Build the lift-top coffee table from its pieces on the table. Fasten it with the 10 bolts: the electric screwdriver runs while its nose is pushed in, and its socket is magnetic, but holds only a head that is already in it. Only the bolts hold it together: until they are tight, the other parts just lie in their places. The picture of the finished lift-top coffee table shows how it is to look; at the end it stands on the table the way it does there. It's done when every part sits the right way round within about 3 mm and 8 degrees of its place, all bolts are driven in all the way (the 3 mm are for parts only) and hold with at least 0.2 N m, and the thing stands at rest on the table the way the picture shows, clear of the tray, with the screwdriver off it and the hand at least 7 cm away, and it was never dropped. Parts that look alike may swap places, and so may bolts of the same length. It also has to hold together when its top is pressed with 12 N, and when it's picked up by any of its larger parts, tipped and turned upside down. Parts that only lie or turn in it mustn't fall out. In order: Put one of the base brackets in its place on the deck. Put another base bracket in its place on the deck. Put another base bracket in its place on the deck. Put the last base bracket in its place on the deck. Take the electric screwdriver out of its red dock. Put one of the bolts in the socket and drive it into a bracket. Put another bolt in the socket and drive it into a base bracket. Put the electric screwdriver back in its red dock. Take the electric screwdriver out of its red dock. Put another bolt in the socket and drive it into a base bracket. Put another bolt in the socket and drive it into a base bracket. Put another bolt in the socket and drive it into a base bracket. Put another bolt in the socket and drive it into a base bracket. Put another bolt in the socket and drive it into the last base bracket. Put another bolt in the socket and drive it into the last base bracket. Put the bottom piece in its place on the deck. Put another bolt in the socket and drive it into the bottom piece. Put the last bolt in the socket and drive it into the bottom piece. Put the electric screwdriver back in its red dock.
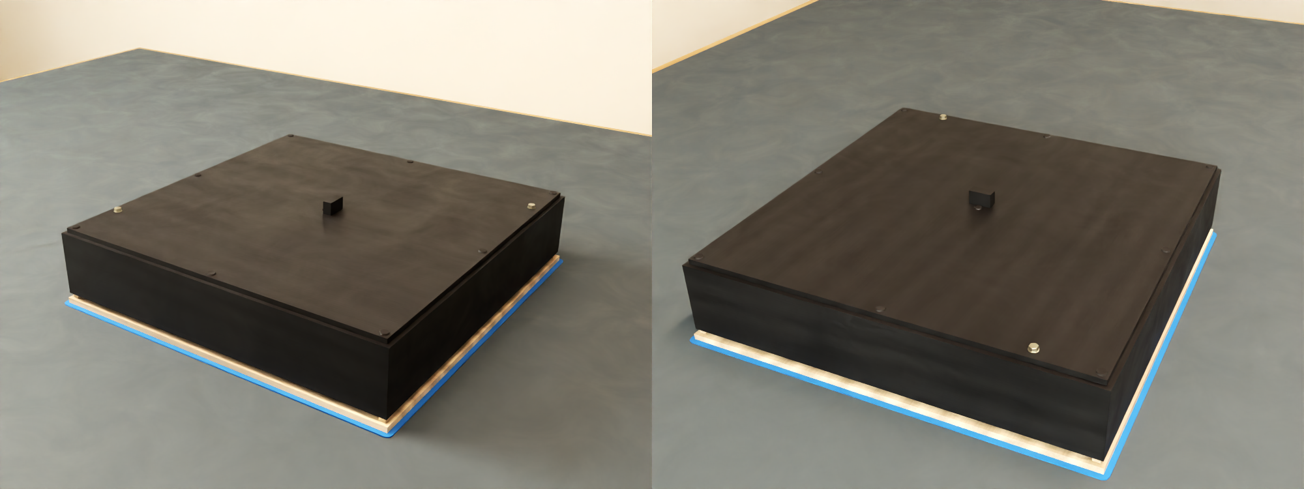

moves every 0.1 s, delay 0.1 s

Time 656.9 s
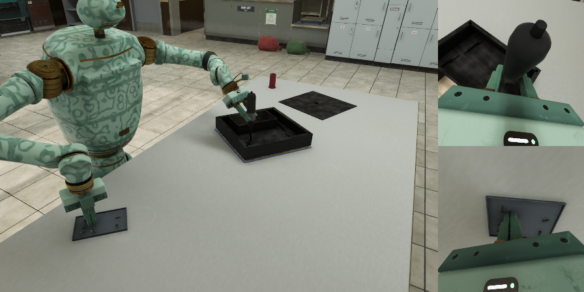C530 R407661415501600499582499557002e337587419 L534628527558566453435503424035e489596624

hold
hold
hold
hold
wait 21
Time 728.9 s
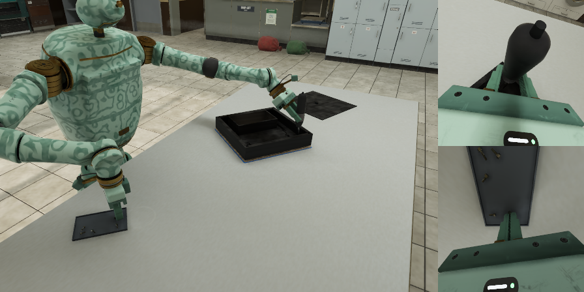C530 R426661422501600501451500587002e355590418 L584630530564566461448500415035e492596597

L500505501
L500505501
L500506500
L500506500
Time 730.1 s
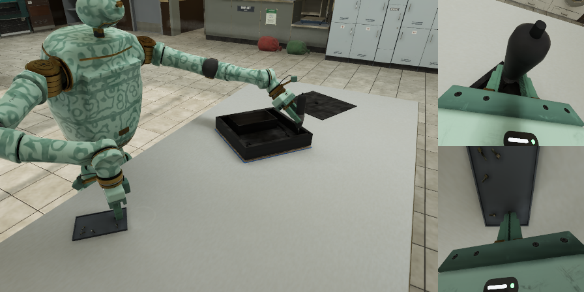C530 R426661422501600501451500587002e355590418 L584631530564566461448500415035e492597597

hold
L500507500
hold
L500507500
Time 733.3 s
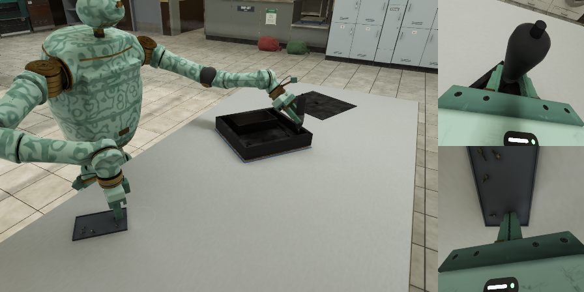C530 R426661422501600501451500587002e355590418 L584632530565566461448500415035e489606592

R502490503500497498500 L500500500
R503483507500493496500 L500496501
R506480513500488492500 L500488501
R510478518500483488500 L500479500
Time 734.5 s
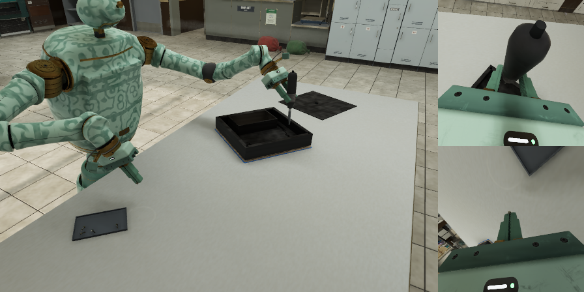C530 R439644447551586501415551515002e343589418 L569607525555565448429505430035e490602597

R514490528481472483500 L447490484503526496500
R514490528480472483500 L445490484503526496500
R513490528480472483500 L445490485503525497500
R512490528479472483500 L445490485503525497500
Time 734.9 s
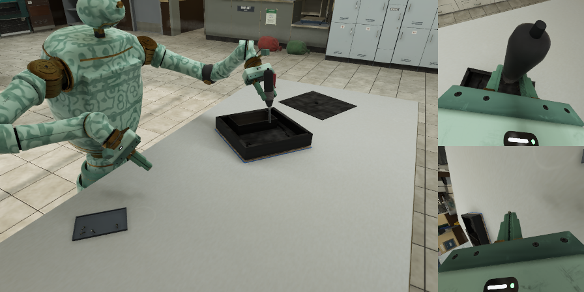C530 R445640459570571505435567463002e344592419 L546603518536565433408512462035e489606604

R512489529478473482500e507507500 L445490486503524498500
R512489530478474482500 L446491486504523499500
R511489530477474481500 L446491487504523500500
R510489530477475480500 L444491487503522502500
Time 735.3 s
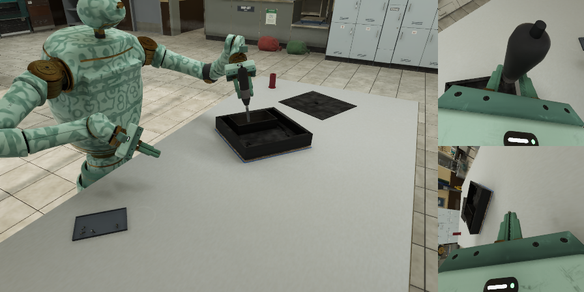C530 R450636471582556514471561426002e347596419 L525600512517568428402517492035e490605605

R510489530478476479500 L444490487502521504500
R511490530478478479500 L444490487502520505500
R512489530479480478500 L444490487501518506500
R513488528482483479500 L444489487500517507500
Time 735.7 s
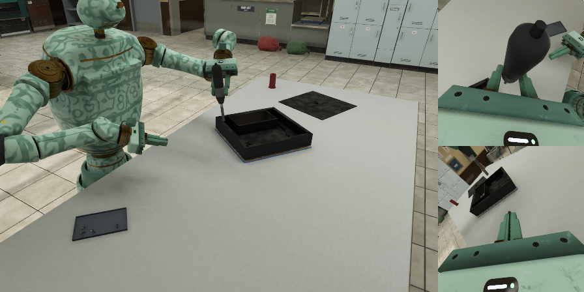C530 R455631486589534531523527406002e352601420 L498595506488571430404511527035e491601601

R517490525486487483500 L450490489499515507500
R523492522491492488500 L457491490499512507500
R526493520495496493500 L467492493499509506500
R526494516 L478494496498506504500
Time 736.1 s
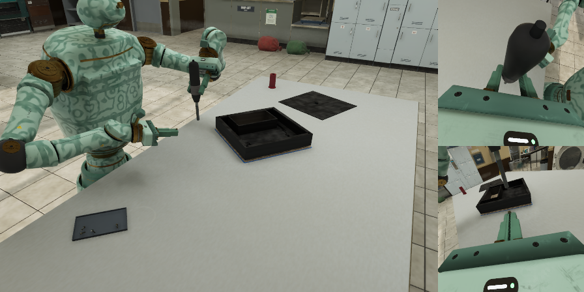C530 R464627497589520542542501409002e362607422 L478592501468568434411503546035e491599595

R523495512 L487497498498503503500
R518497509
R511498506 L499499500
R505498503 L500500500
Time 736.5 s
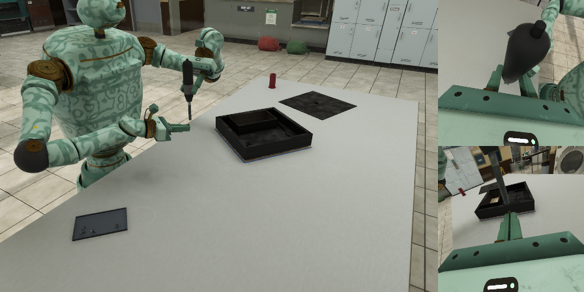C530 R474625502589519542543500410002e375609425 L473591500463566434413501549035e491600593

R502498501
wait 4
L500499501
hold
hold
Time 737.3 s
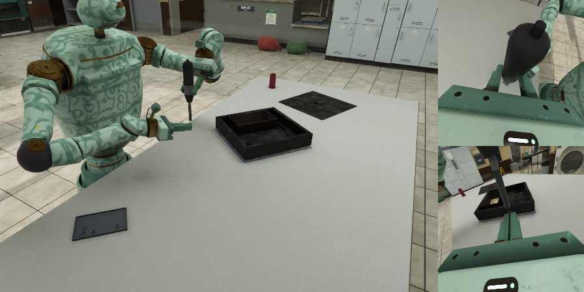C530 R475625502589519542543500409002e377608426 L473592500463566434413501549035e491600593

L499498501
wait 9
L499501501
L499504500
L500505500e497507498
L500504501
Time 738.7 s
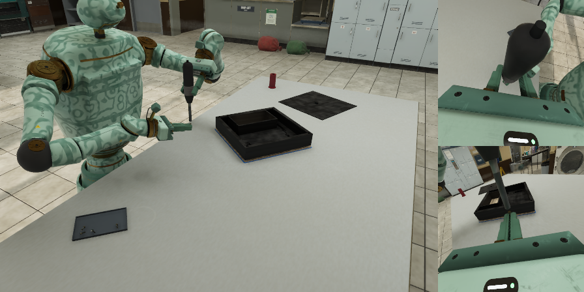C530 R475625502589520542543500409002e377608426 L473593500463566434413501549035e491601593

L499502501
L499500500500500500500
L499500500
L500500501
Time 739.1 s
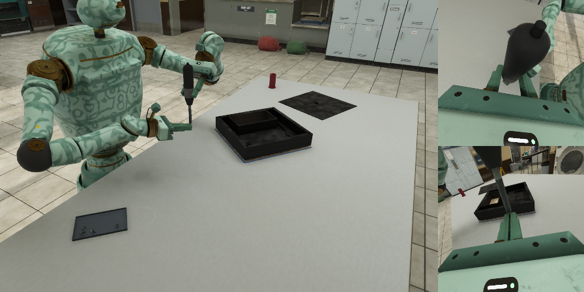C530 R475625502589520542543500409002e377608426 L473594500463566435413500549035e490603593

hold
L499499501
hold
L499499500
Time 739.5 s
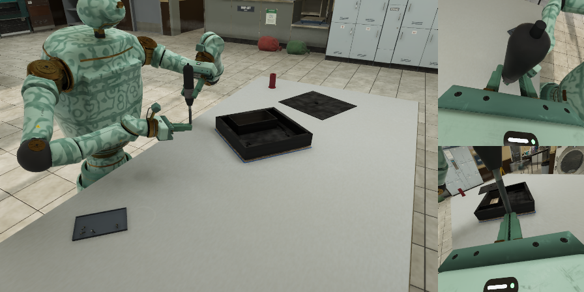C530 R475625502589520542543500409002e377608426 L473595500463566434413500549035e490604593

L500499500
L500499501
hold
L499499502
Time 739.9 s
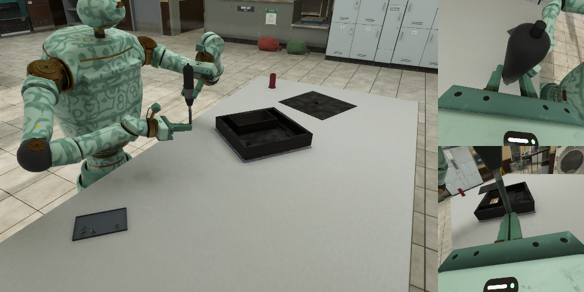C530 R475625502589520542542500409002e377608426 L473595500463566435413500549035e490603593

hold
hold
hold
hold
L500499500501496500500
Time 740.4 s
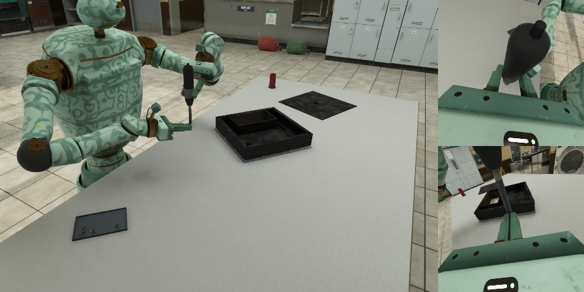C530 R475625502589520542543500410002e377608426 L473595500463566434413501549035e490604593

L500499500501488500500
L500499500500483500500
L500499501500482500500
L500498501500481500500
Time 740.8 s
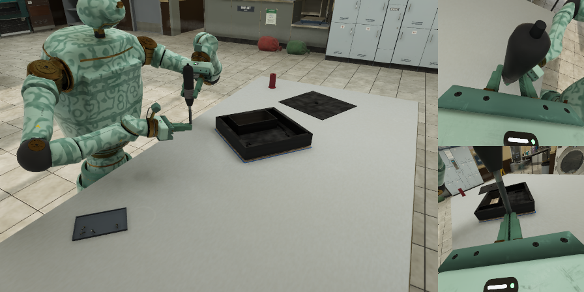C530 R475625502589519542543500410002e377608426 L474595500476566429405500532035e490604596

L500498500500481500500
L500498500500482500500e501496499
L501498501500482500500
L501498501500481500500
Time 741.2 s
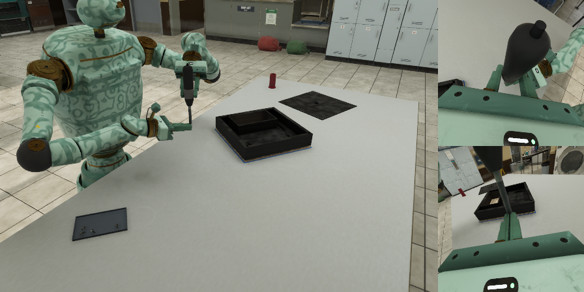C530 R475625502589519542543500410001e377608426 L474595500498566425400500503035e490602597

L500498501500481500500
L499498500500482500500
L500498500500482500500
L501498500500481500500
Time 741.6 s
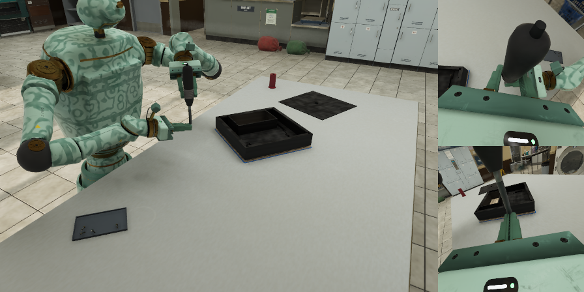C530 R475625502589519542543500410001e377608426 L475595500519566428403500474035e492597595

L501498502499481500500e502485486
L500498502499482500500
L499498501500482500500
L500498500500481500500
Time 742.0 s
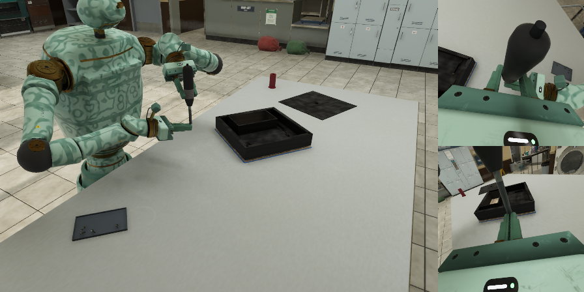C530 R475625502589519542543500410001e377609426 L476595500539566436415500448035e493590589

L500499500500481500500
L501498501500486500500
L500498501499494500500
L499498501
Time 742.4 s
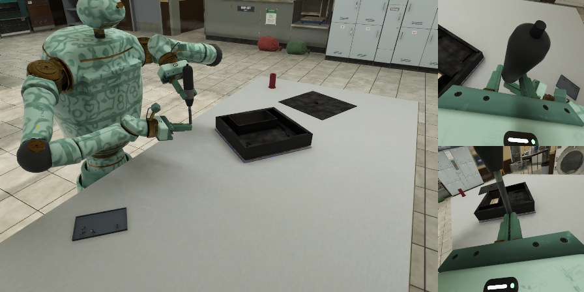C530 R475625502589519542542500409002e377609426 L476595500553567447429500429035e493578582

hold
hold
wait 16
R499499501499500500515
R499499501499500500510
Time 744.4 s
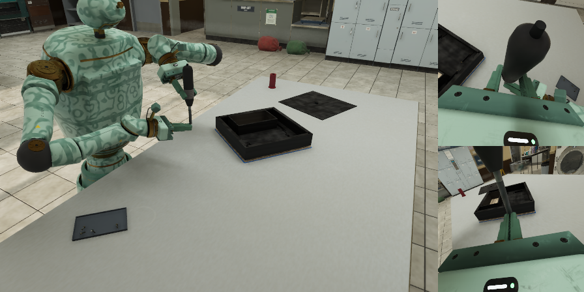C530 R475625502589519542542500409002e377608426 L476595500553567447429500429035e492578582

hold
L499498501
L499498501500499500500
hold
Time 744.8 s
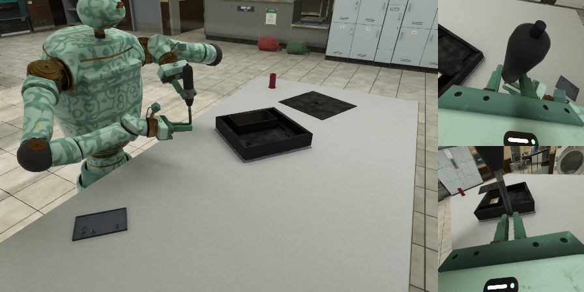C530 R475625502589520542542500409012e377608426 L476595500553566447429500429035e492578582

R499500500
R497500499
R492500497
R485500494
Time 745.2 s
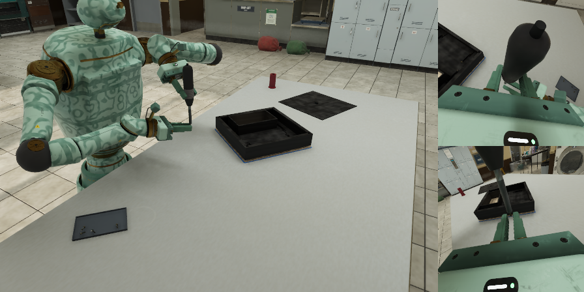C530 R474625502589520542542500409012e376608425 L476595500553567447430500429035e492577581

R478501490501500501500 L501499501
R473502486503501502500 L506499504
R472503483506503504503 L515500508500499500500
R476503481510505508500 L525502513500497500500e503516520
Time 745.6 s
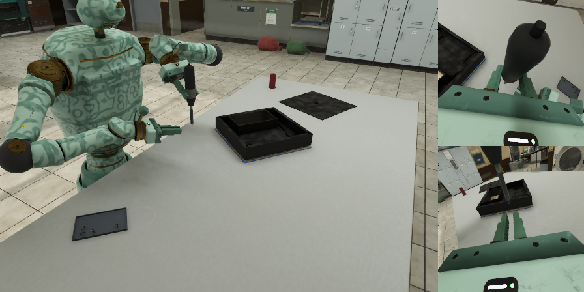C530 R464626496589521541541504409012e366607423 L478595501553567448430500429035e493578583

R482504479515509513500 L536504517500496500500
R488505478521512516495 L544505520500496500500
R491506478524515518500 L548506522500496499500
R493506477525517518500 L549506521500496499500
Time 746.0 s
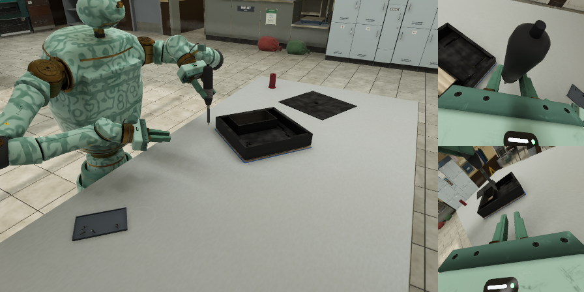C530 R456628487589529534523535409009e354603421 L495597509555567451434499425035e494586594

R493506477525518517500 L549505521500495500500
R492506477525519516500 L549505522500495500500
R492506477525520516500 L548505523500496499500
R493505477525521515500 L547505523499496499500
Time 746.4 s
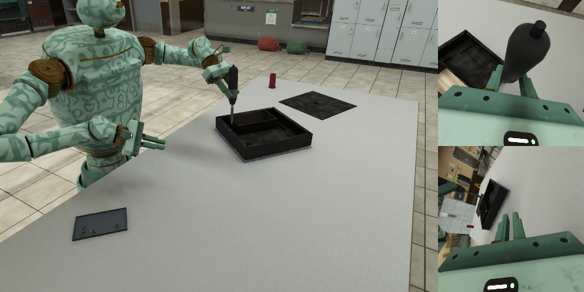C530 R453631476588542523486569429009e348600420 L518601518558567455439500421035e493592608

R493505477525522513500 L548505523499495500500
R492505478524523513500 L548505523500495500500
R492505478524524512500 L548505523500496499500
R492505477524525511500 L549505523499496499500
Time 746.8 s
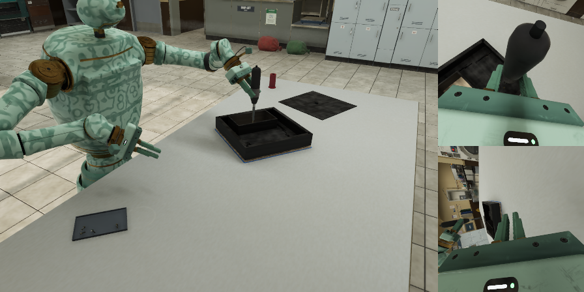C530 R450633466584553512452583471009e344598420 L540604528561567459444500417035e491594616

R492505477524525511500 L548504522499496499500
R491505477524526510500 L548504522500495499500
R491506477523527509500 L547505521499495499500
R491506478522527509500 L543505519499496499500
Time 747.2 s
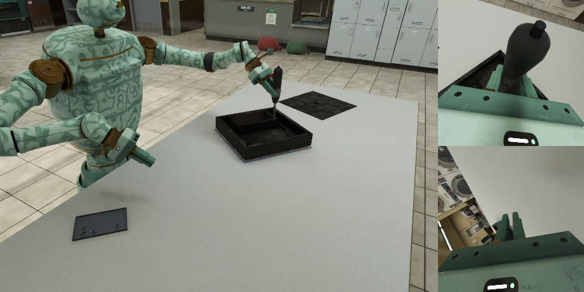C530 R447635456577564502438575523009e341595420 L562607538564567463450500413035e491595617

R491505478521528508500 L536508516499497499500
R491505478520528507500 L526513511499497499500
R490505477520529507500 L516519507
R490504477519530507500e502494498 L506524503
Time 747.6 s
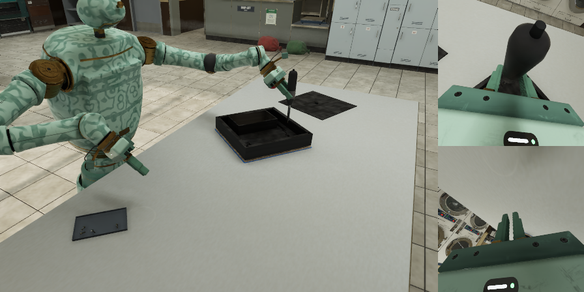C530 R443638446568573493451552570009e340594420 L577613545566566465454500411035e491596614

R490504478517530507500 L500525500
R491504478516530506500 L499521499
R491505478515530505500 L498514498
R490505478514531505500 L498509499
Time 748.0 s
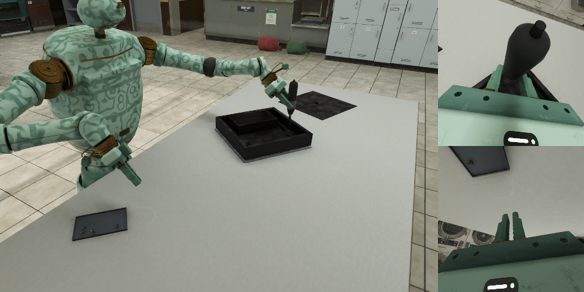C530 R439640435555582486486526596009e341592419 L578624545567566465454500411035e490600615

R490504478513531504500 L498503500
R491504478511531504500
R490504478510532504500 L499498500
R490504479509532503500
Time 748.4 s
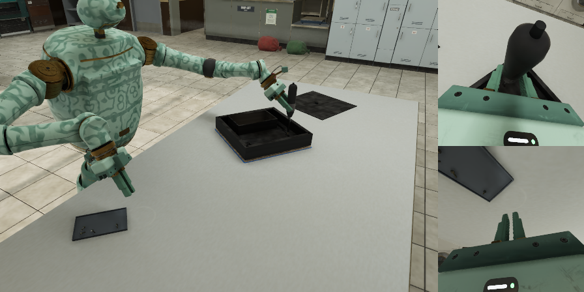C530 R435643425541589479532508594009e342592419 L578626545567566465454500411035e489602615

R490506479507532502500
R490509479506532502500
R490511479504531502500
R491512481502527501500
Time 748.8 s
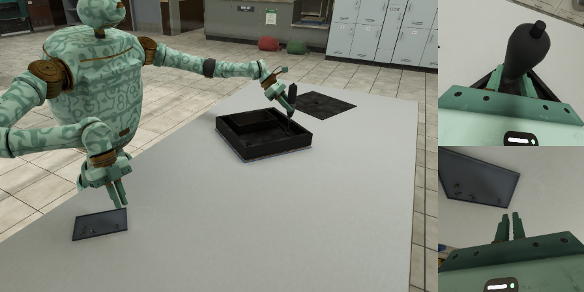C530 R431646415526593473573500569009e345593419 L578626545567566465454500411035e489602614

R493510485501522500500
R495507490500515500500
R496505495500509500500
R498502498
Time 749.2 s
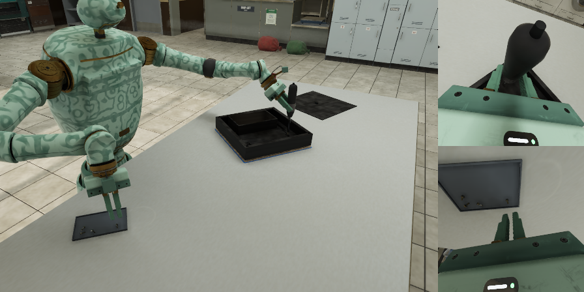C530 R429650410517594469589499546009e348595419 L578626545567566465454500411035e489602614

hold
hold
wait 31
R499501500499500500500 L499499501
R499503500497499499500 L499501500
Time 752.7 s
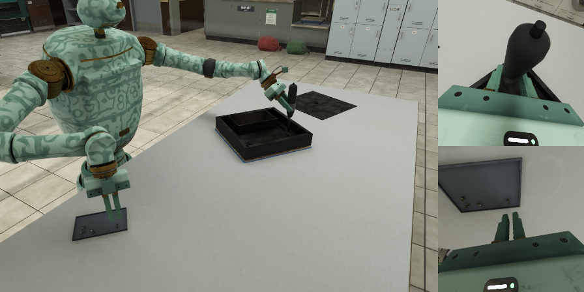C530 R428651409516594468590499543009e348595419 L578626545567566465454500411035e489602614

R499507501496498497500 L500502500
R498511501495497497500 L500502500
R499514501494497497500 L500502500
R499513501 L500501500
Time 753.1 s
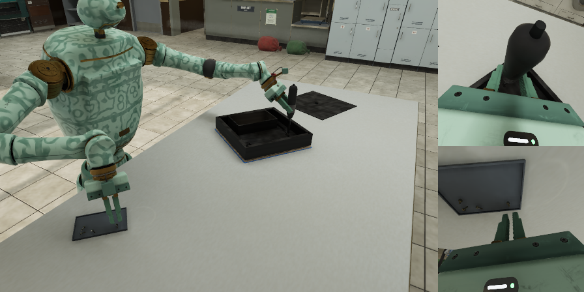C530 R428654409519591464589499545009e346596419 L578627545567566465454500411035e489602614

R499510501499499499500
R499506500 L498498501
R499503500
L499499500
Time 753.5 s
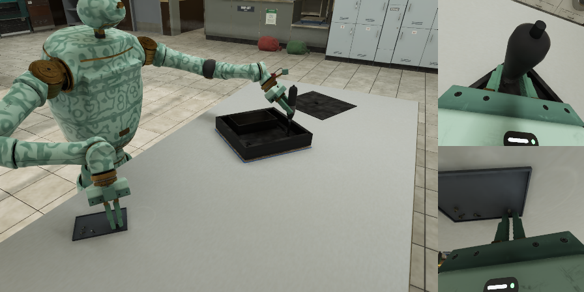C530 R428659409522589461588499547009e346598420 L578628545567566465454500411035e489602614

R500500500500500500503
R500500500500500500503 L500498500
R499499501500500500495 L500497501
R499499501 L498497501
